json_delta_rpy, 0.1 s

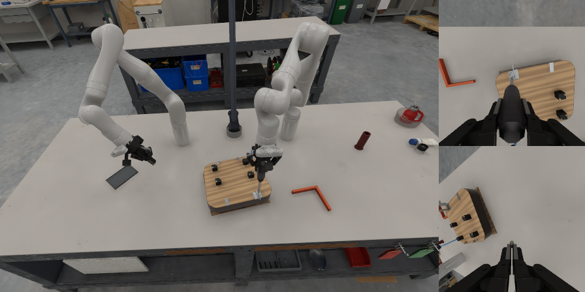R 385 -416 202, 0 49 -87, -20 -86 -48, 2. L 500 77 254, 2 0 -100, 0 -100 0, 30. Camera 1043 -77 929, -71 -2 -71, 2 100 -5

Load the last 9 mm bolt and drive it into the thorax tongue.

{"right": {"position": {"x": 0.9, "y": 6.2, "z": -0.8}, "rotation": {"roll": 1.3, "pitch": -3.4, "yaw": 5.3}, "grip": 0.00}, "left": {"position": {"x": -0.4, "y": 0.0, "z": -0.3}, "grip": 0.23}}
